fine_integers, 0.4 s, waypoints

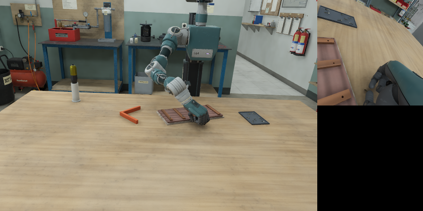R 650 -67 2, -11 12 -99, 47 88 6, 0, tips 18 36 106, 18 58 108, 6 43 74, -10 40 66, -21 39 59. Base. Camera 1688 -298 527, -92 3 -38, 1 100 4
64999,-6726,165,-7145,-29149,-1385,0,1769,3627,10599,1827,5791,10830,611,4307,7400,-981,4018,6611,-2112,3927,5929,0,0,0

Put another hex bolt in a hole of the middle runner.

64961,-6679,-670,-7217,-29126,-1391,0,1769,3635,10598,1894,5774,10765,603,4315,7419,-984,4020,6628,-2091,3934,5893,0,-2,0
